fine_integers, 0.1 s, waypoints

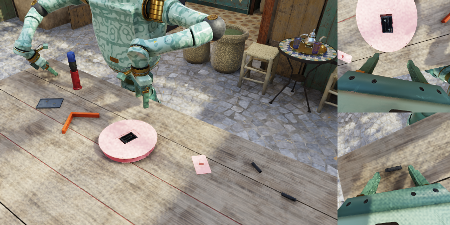R 295 -360 28, -55 10 -83, 18 98 0, 78. L 383 371 171, 1 0 -100, -50 -87 -1, 78. Base. Camera 1132 1016 836, -66 -45 -60, -57 82 1
29542,-36002,2820,-2284,-25382,-701,7752,38259,37112,17100,-30281,8113,-99,7763,0,0,0

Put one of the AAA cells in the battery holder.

29832,-35993,2748,-2179,-24294,-858,7752,38279,37099,17088,-30311,8178,-165,7763,3,-53,1
